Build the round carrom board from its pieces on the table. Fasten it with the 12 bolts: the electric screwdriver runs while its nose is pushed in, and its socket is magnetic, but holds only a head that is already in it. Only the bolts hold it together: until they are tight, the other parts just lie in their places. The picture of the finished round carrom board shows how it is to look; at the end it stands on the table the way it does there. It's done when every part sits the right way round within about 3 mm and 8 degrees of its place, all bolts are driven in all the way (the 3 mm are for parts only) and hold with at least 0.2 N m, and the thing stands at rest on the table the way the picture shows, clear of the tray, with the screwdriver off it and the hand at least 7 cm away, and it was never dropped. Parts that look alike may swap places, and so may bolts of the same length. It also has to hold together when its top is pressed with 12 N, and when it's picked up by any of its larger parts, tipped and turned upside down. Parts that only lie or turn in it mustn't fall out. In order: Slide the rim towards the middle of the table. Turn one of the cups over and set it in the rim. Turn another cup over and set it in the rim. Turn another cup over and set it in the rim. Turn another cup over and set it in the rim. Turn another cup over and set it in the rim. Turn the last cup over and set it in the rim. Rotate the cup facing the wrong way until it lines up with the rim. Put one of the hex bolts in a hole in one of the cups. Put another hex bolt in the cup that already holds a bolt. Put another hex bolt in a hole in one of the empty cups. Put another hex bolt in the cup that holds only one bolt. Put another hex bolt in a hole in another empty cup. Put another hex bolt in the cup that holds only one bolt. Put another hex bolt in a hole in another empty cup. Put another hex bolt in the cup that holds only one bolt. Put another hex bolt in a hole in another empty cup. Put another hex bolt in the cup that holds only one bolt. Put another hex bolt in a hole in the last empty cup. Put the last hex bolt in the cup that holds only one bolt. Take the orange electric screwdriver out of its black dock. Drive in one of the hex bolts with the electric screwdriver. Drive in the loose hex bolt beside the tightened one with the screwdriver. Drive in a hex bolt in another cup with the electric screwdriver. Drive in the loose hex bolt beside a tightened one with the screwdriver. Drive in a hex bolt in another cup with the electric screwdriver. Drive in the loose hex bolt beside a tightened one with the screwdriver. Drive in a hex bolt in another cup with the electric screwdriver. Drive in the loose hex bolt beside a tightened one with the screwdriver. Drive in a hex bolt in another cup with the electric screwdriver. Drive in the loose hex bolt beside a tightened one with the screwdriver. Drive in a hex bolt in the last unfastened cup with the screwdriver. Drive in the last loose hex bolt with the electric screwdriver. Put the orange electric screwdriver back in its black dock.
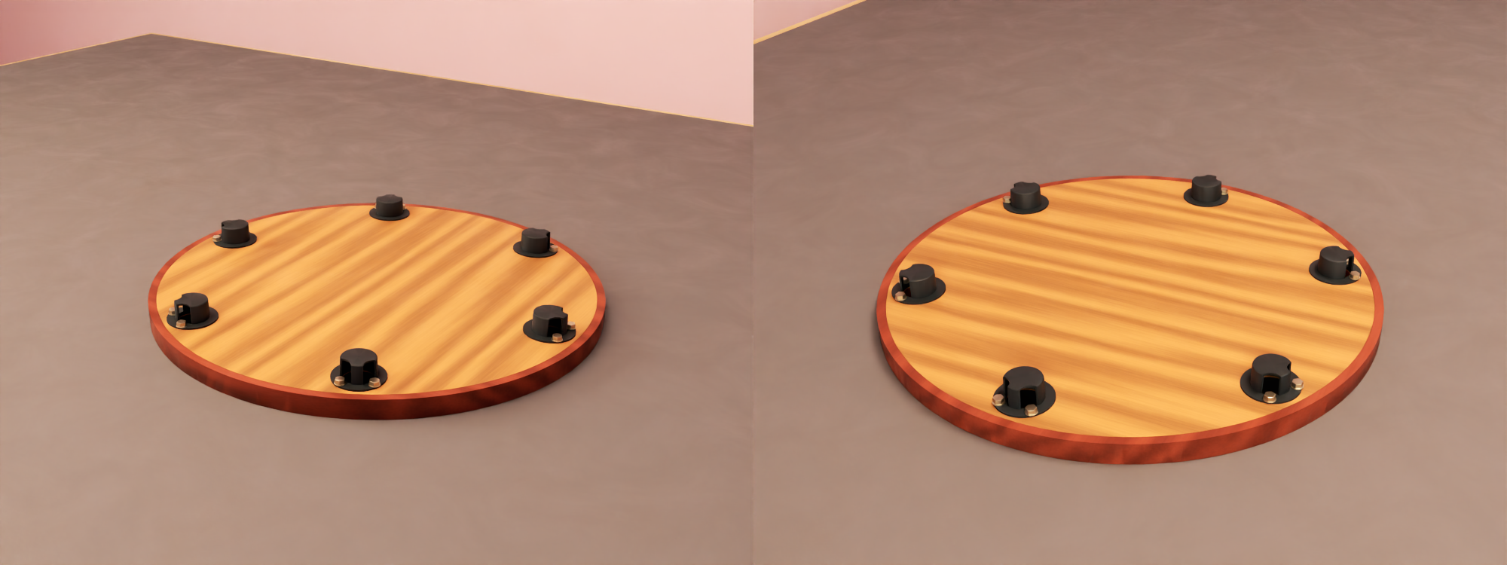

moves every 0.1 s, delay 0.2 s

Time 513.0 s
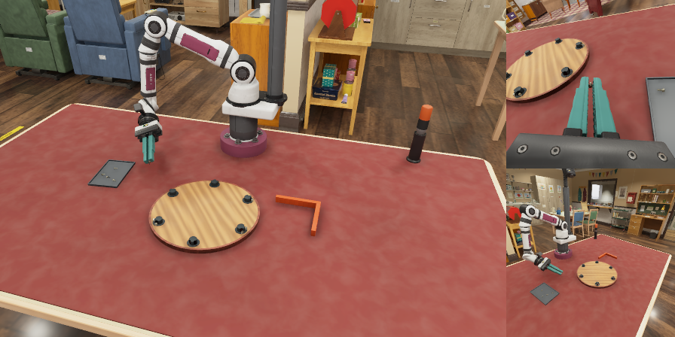C533 R422667513518534408406534494006

R515499494501480500500
R516499494501480500500
R516499494502481501500
R515500494502481501500
